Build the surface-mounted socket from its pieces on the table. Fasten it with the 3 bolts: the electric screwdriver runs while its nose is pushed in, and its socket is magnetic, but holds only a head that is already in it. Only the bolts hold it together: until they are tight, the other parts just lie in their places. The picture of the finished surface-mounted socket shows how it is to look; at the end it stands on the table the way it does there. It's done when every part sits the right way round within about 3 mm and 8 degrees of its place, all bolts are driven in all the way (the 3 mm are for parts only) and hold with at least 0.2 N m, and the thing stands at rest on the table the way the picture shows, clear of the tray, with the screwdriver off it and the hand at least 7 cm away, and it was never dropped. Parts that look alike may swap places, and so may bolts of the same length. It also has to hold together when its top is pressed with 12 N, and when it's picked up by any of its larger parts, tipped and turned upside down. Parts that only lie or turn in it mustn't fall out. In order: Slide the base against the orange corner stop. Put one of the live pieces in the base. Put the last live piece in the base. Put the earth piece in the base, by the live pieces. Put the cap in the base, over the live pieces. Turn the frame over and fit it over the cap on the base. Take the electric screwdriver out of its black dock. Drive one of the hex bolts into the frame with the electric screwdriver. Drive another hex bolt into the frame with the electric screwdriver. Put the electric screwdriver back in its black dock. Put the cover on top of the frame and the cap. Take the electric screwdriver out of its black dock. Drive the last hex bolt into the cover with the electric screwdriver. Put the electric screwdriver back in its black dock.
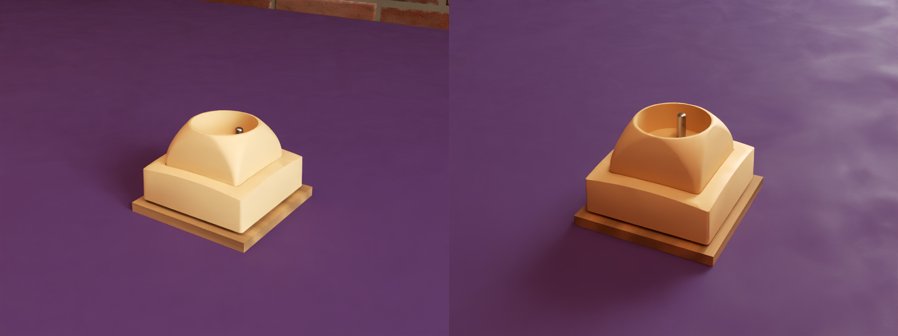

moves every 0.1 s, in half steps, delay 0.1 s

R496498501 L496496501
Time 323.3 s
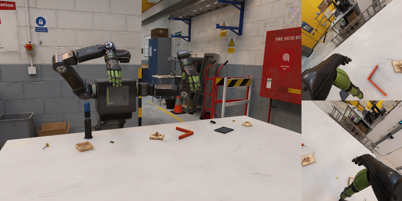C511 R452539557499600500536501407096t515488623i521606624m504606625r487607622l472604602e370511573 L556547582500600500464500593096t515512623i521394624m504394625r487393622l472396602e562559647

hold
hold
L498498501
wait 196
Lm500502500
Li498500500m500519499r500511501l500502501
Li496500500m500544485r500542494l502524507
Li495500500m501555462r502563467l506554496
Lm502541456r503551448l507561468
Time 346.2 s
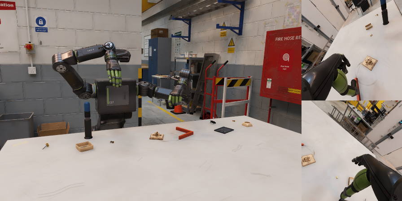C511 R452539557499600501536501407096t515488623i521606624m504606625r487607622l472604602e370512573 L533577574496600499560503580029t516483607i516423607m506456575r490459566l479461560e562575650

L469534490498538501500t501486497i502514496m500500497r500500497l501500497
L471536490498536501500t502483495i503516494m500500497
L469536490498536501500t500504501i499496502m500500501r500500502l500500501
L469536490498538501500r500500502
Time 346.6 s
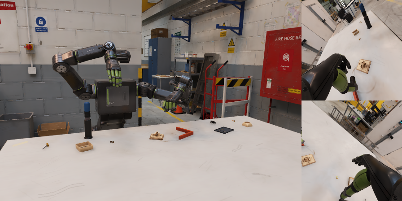C511 R452539557499600500536501407096t515488623i521606624m504606625r487607622l472604602e370511573 L527585572495600499580505560006t517468603i519437603m506456572r490460563l479461557e559580644

L469538490500538500500t499512503
L469536492500538500500m500500501r500500501l500500501
L467536493498538501500
L467536491498538501500
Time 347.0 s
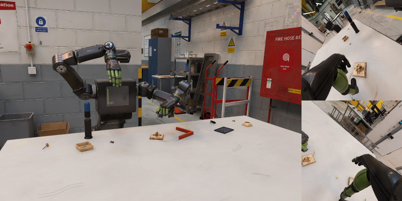C511 R452539557499600500536501407096t515488623i521606624m504606625r487607622l472604602e370511573 L521593570494600500594505535024t516480606i516426608m506456574r490460566l479461559e555584638

L467536491498538501500
L469536490499536503500
L469534492500536500500
L470532494498536501500e478502470
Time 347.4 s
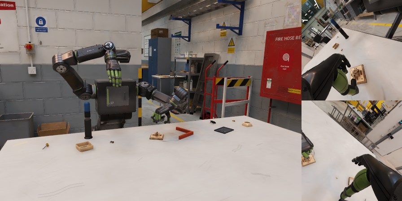C511 R452539557499600500536501407096t515488623i521606624m504606625r487607622l472604602e370511573 L514602567493600501599507507025t516481606i516426608m506456574r490460566l479461560e550587630

L475526495498530501500
L483518495500520500500e492492484
L490510497500510500500
L496502500498504501500
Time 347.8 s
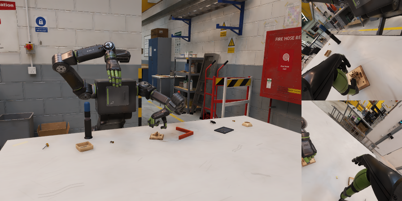C511 R452539557499600501536501407096t515488623i521606624m504606625r487607622l472604602e370512573 L509607566493600502599507488025t516481606i516426608m506456574r490460566l479461560e547586627

hold
hold
hold
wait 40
L500502500
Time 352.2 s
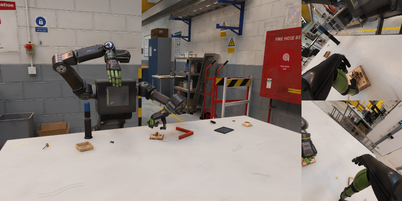C511 R452539557499600500536501407096t515488623i521606624m504606625r487607622l472604602e370511573 L509607566493600501599507487025t516481606i516426608m506456574r490460566l479461560e547586627

L501508502
L501518502
L503524501
L501528502502500499500
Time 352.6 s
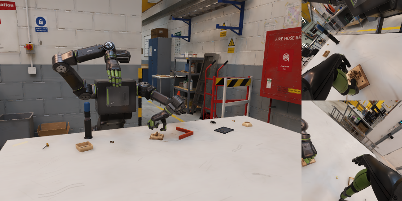C511 R452539557499600500536501407096t515488623i521606624m504606625r487607622l472604602e370511573 L510611566493600501599507486025t516481606i516426608m506456574r490460566l479461560e547588627

L499526503
L498518501
L498510501
L498504501
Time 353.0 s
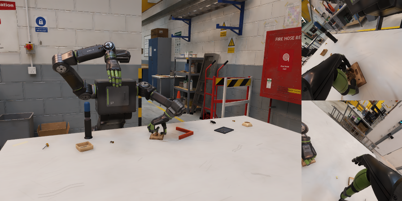C511 R452539557499600500536501407096t515488623i521606624m504606625r487607622l472604602e370511573 L510616566493600502599507487025t516481606i516426608m506456574r490460566l479461560e547590628

hold
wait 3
Lt500496500i500505500
hold
Lt500496500
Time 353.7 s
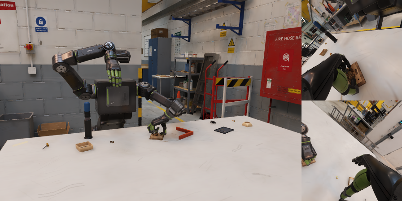C511 R452539557499600500536501407096t515488623i521606624m504606625r487607622l472604602e370511573 L510616566493600502599507487020t517478606i517430608m506456574r490460566l479461560e547590628

Li500502500
Lt499500500
Lt500498499i501504499m500500498r500500498l500500498
Lt500495499i501507498m500500497r500500497l501500497
Lt500494499m500500497
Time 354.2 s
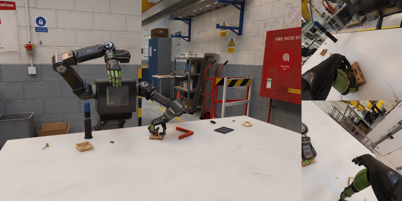C511 R452539557499600501536501407096t515488623i521606624m504606625r487607622l472604602e370511573 L510616566493600502599507487015t517475606i518434607m506456572r490460564l479461558e547590628

Lt500496499m500500497r500500497l501499497
Lt501495499i501504499m500500497r500500497
Lt501494499i501506499m500500497l500500498
Li501506498m500500497r500500497l500500498
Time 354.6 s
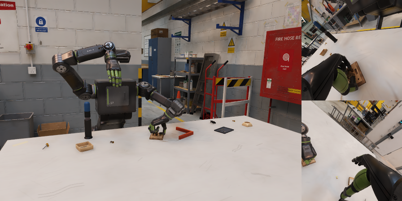C511 R452539557499600500536501407096t515488623i521606624m504606625r487607622l472604602e370511573 L510616566493600502599507487013t517473606i518435607m506456569r491460561l479460555e547590628

Lt500495498m500500497l500500498
Lm500500497r499500497l500499498
Lm500500497r499499498l500499498
L499500503500498500500
